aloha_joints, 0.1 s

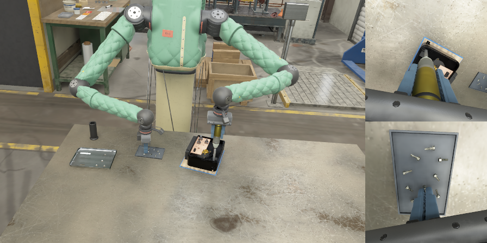R joints 39 36 -65 106 -131 92 -39, 648 -104 15, 0 0 -100, 98 18 0, 2. L joints 62 49 -70 105 72 -93 52, 758 255 216, 0 0 -100, 0 -100 0, 34. Torso joints 796. Base. Camera 2036 102 1041, -86 -1 -51, -4 100 5
[1.081, 0.852, -1.218, 1.826, 1.252, -1.617, 0.906, 0.31, 0.678, 0.620, -1.142, 1.853, -2.287, 1.598, -0.684, 0.02, 0.796, 0.000, 0.000, 0.000]

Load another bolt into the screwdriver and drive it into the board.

[1.082, 0.852, -1.218, 1.828, 1.252, -1.619, 0.908, 0.01, 0.677, 0.620, -1.142, 1.852, -2.287, 1.596, -0.684, 0.00, 0.796, 0.000, 0.000, 0.000]
